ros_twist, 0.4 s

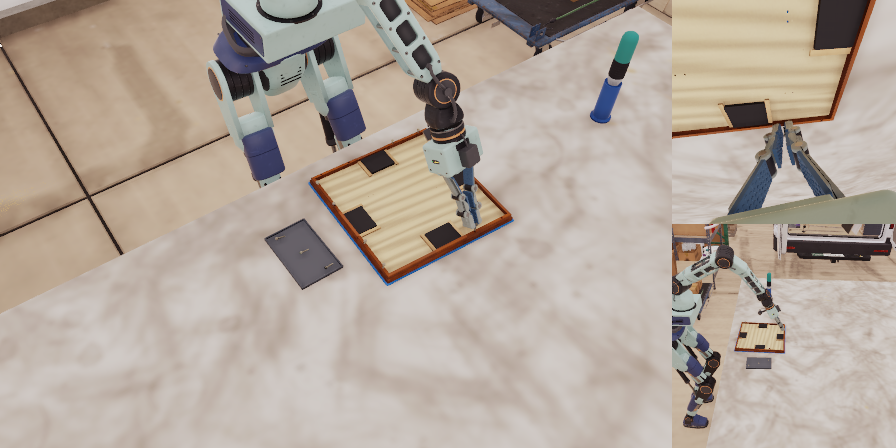R 640 39 52, 46 6 -89, -14 99 0, 6. Base. Camera 1214 -657 1099, -53 34 -78, 56 83 -1

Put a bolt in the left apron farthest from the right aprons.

twist: {linear: {x: 0.001, y: 0.002, z: -0.008}, angular: {x: 0.00, y: 0.00, z: 0.00}}
gripper: {position: 0.006}
cmd_vel: {linear: {x: 0.000, y: 0.000}, angular: {z: 0.000}}
